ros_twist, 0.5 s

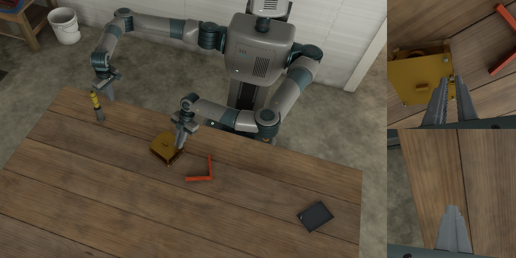R 442 -623 216, 0 0 -100, 95 -30 0, 0. L 532 -238 122, 30 -12 -95, 36 93 0, 14. Base. Camera 1308 65 1468, -54 -16 -82, -32 95 2

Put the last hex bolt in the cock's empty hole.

right_twist: {linear: {x: 0.000, y: 0.000, z: 0.000}, angular: {x: 0.00, y: 0.00, z: 0.00}}
right_gripper: {position: 0.000}
left_twist: {linear: {x: 0.002, y: 0.007, z: 0.002}, angular: {x: 0.02, y: -0.01, z: -0.03}}
left_gripper: {position: 0.014}
cmd_vel: {linear: {x: 0.000, y: 0.000}, angular: {z: 0.000}}
